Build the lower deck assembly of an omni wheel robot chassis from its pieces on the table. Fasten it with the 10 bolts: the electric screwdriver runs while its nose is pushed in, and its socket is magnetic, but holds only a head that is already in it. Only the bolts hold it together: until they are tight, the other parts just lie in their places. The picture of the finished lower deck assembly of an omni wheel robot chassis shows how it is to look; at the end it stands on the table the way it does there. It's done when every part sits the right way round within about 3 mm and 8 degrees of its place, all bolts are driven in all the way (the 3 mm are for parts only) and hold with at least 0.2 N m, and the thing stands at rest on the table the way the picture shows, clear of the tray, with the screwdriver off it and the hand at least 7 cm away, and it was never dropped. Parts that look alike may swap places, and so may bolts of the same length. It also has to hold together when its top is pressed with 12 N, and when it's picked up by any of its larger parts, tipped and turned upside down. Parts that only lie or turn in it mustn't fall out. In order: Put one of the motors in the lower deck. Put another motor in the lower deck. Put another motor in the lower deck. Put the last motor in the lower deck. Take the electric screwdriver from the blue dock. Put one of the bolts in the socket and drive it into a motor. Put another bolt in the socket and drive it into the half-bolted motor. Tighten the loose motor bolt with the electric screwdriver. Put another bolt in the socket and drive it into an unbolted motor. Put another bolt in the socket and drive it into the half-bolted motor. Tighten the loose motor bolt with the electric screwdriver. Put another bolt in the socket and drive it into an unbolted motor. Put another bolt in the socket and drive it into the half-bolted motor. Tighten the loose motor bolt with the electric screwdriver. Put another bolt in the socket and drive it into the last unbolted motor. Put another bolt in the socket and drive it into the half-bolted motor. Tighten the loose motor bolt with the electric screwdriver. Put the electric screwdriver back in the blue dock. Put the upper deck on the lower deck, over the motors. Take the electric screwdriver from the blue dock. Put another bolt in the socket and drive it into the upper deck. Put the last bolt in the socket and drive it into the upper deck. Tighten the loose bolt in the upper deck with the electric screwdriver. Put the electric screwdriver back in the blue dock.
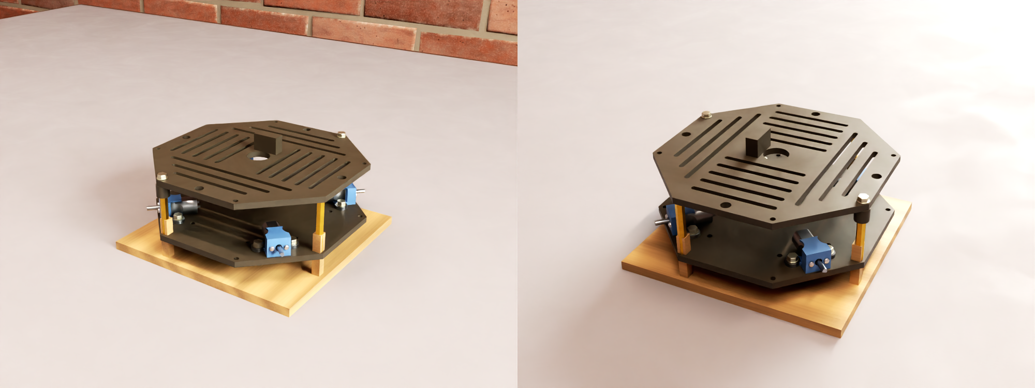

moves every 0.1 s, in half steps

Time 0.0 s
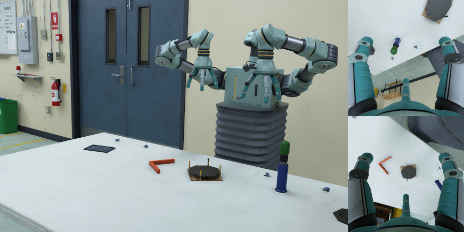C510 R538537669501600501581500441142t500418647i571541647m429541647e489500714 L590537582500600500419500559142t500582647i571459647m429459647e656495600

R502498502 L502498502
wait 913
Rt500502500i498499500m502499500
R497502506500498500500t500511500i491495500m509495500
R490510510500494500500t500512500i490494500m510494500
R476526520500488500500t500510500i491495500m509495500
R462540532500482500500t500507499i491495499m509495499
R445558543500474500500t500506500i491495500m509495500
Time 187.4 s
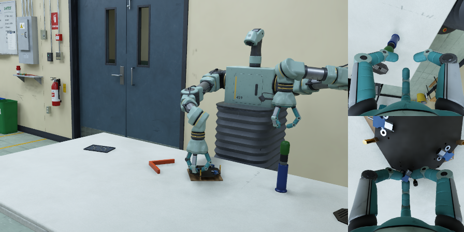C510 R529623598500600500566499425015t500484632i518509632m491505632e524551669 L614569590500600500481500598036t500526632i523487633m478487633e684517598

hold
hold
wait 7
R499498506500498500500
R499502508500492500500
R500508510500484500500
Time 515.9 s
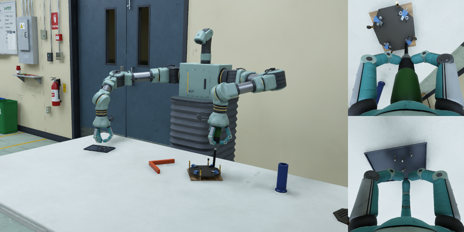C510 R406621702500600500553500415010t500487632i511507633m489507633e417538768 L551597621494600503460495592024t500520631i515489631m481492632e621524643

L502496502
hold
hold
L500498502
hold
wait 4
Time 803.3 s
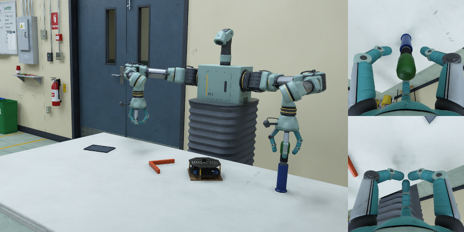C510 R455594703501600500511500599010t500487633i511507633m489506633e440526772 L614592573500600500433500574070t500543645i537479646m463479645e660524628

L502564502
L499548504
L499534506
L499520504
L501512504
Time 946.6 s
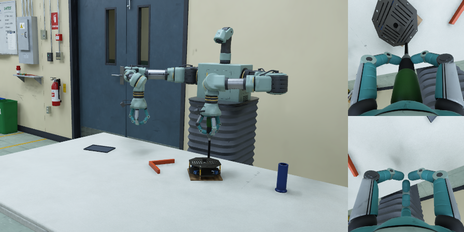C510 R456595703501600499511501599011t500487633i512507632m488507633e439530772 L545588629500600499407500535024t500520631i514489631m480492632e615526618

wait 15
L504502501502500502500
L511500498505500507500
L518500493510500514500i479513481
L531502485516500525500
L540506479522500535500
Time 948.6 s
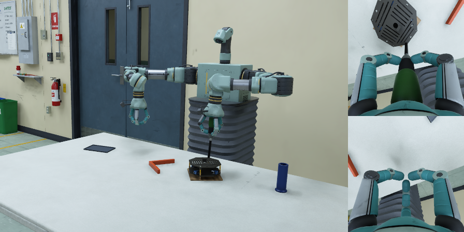C510 R456595703501600499511501599011t500487633i512507632m488507633e439530772 L547588628492600504407491535024t500520631i514488631m480492632e620528617

L547510474529500542500
L550514472530500546500
L547514474529500544500
L541510477523500539500m525513480
L531498483517500528500
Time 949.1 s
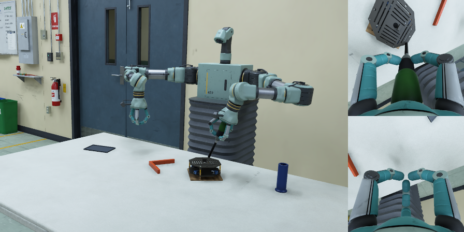C510 R456594703501600499511501599011t500487633i512507632m488507633e439530772 L555590623465591521414460531024t500520631i514489631m480492632e644537621

L520486491511500518500
L513464496
L509446497
L516436493500502500500
L528432483496504497500
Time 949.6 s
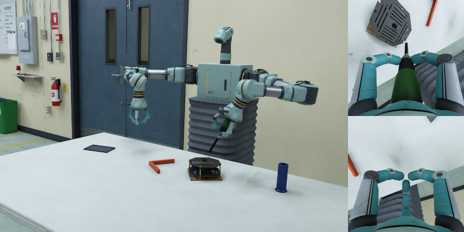C510 R456594703501600499511500599011t500487633i512507632m488507633e439530772 L558583622460588524416454530024t500520631i514489631m480491632e650537623

L547440464491510494500
L565448447485514491500
L582458431482518487500
L592464421481522484500i479513482
L598468418481524482500
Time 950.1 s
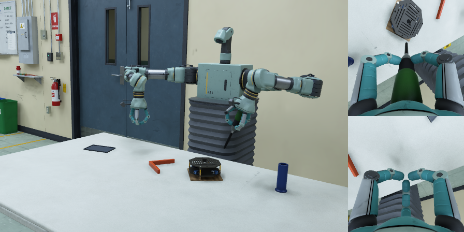C510 R456594703501600499511500599011t500487633i512507632m488507633e439530772 L572574609469593519417464543024t500520631i514489631m480491632e655529625

L602468417479524482500
L605470415479524480500
L609472416479524480500i480513482
L609474414481526480500t500485489
L609474414482526478500
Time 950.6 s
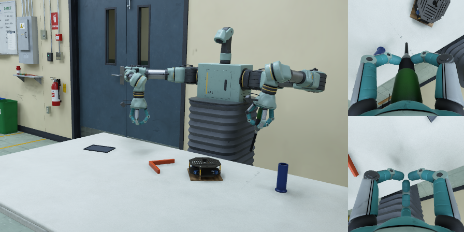C510 R456594703501600499511500599011t500487633i512507632m488507633e439530772 L593570592483598510423480560024t500520631i514489631m480492632e659523627

L605476415482526478500
L600478419482526478500m524513481
L589484427486522479500
L576492439487520481500
L555500457
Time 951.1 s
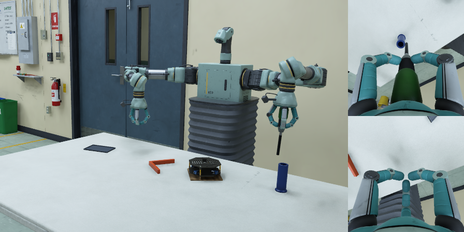C510 R456594703501600499511500599011t500487633i512507632m488507633e439530772 L610567577495600502431495572024t500520631i514489631m480492632e660518628

L535504474494508491500
L517504487497504495500
hold
L502498500
hold
hold
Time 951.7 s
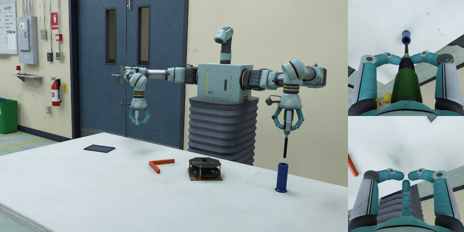C510 R456594703501600499511500599011t500487633i512507632m488507633e439530772 L614569573499600500434500575024t500520631i514489631m480492632e660518628

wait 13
L499498504
L497504504
L497518504498500500500
L496534501498500502500
L495552503
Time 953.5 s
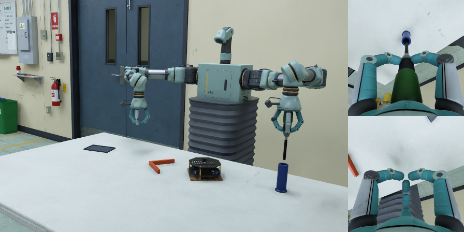C510 R456594703501600499511500599011t500487633i512507632m488507633e439530772 L614571573499600499434500575024t500520631i514489631m480492632e660520628

L497564504
L499574504
L501580504
L501582504
L501582504
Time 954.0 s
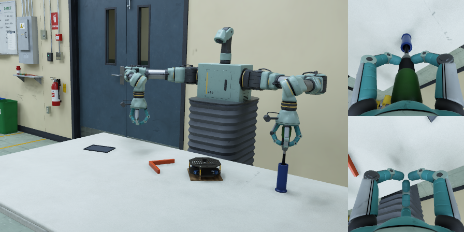C510 R456594703501600499511500599011t500487633i512507632m488507633e439530772 L614587573499600499434500575024t500520631i514489631m480492632e661526628

L499572504
L499554504
L499532504
L499514504
hold
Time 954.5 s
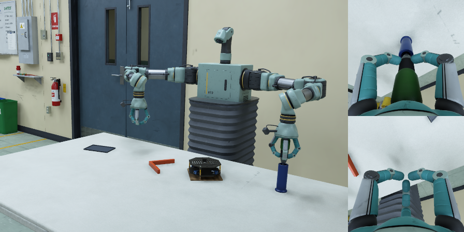C510 R456594703501600499511500599011t500487633i512507632m488507633e439530772 L613598574499600499434500575024t500520631i514489631m480492632e661531628

hold
hold
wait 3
L500498502
L500502502
L500504502
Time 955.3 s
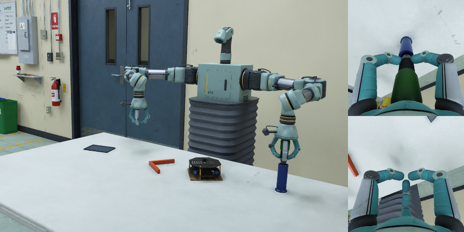C510 R456594703501600499511500599011t500487633i512507632m488507633e439530772 L613599574498600499434500575024t500520631i514489631m480492632e661531628

L500506502
L502508502
L502508502
L501508504
L499508504
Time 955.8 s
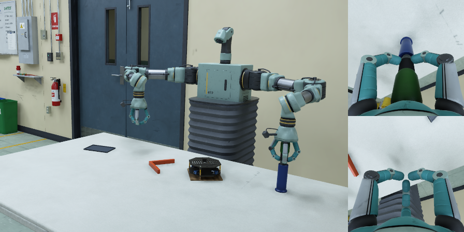C510 R456594703501600499511500599011t500487633i512507632m488507633e439530772 L614601573499600499434500575024t500520631i514489631m480492632e661532628

L499506504
L501506504
L499494504
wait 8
L501496504t500488492i484510487m520510486
Lt500496498i494504497m508504497
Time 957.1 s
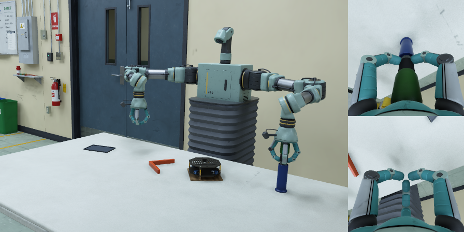C510 R456594703501600499511500599011t500487633i512507632m488507633e439530772 L613602573498600499434500575024t500520631i514489632m480491632e661532628

L499496504t500501500i500500501m500500501
Lt500502500i501499500m499499500
Lt500503499i502499499m498499499
Lt500504500i503499499m497499499
Lt500510502i513494502m490494502
